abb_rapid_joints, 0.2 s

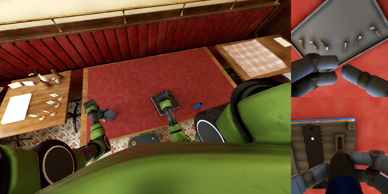R joints -5 -16 115 -39 -91 -104, 373 -264 915, -1 1 -100, -26 97 1, 19, tips 0 -17 127, 12 20 131, -12 17 130. L joints 17 5 76 3 -112 3, 433 321 801, 15 4 -99, -93 -34 -16, 3, tips 0 11 130, 12 -9 131, -12 -10 131. Torso joints 752. Base. Camera 94 -14 1737, 43 -10 -90, -23 -97 0
T_ROB_R: MoveAbsJ [-4.7,-16.1,115.1,-38.6,-90.8,-103.9], vmax, fine, tool0;
T_ROB_R: g_MoveTo 18.6;
T_ROB_R: Set_thumb [0.0,-17.3,127.1];
T_ROB_R: Set_index [11.5,20.3,130.6];
T_ROB_R: Set_middle [-11.5,16.5,129.6];
T_ROB_L: MoveAbsJ [16.9,4.6,76.4,2.5,-111.7,3.4], vmax, fine, tool0;
T_ROB_L: g_MoveTo 3.2;
T_ROB_L: Set_thumb [0.0,10.8,129.8];
T_ROB_L: Set_index [11.5,-9.5,130.8];
T_ROB_L: Set_middle [-11.5,-9.6,130.7];
Set_torso [752.3];
Set_base [0.0,0.0,0.0];

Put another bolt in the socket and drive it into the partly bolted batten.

T_ROB_R: MoveAbsJ [-4.6,-16.1,113.5,-38.5,-89.6,-103.0], vmax, fine, tool0;
T_ROB_R: g_MoveTo 3.5;
T_ROB_R: Set_thumb [0.0,-7.8,122.7];
T_ROB_R: Set_index [11.5,9.8,126.2];
T_ROB_R: Set_middle [-11.5,10.0,126.1];
T_ROB_L: MoveAbsJ [16.8,4.6,76.3,2.5,-111.7,3.5], vmax, fine, tool0;
T_ROB_L: g_MoveTo 3.3;
T_ROB_L: Set_thumb [0.0,11.0,129.9];
T_ROB_L: Set_index [11.5,-9.8,131.2];
T_ROB_L: Set_middle [-11.5,-9.0,130.6];
Set_base [0.0,0.1,0.0];
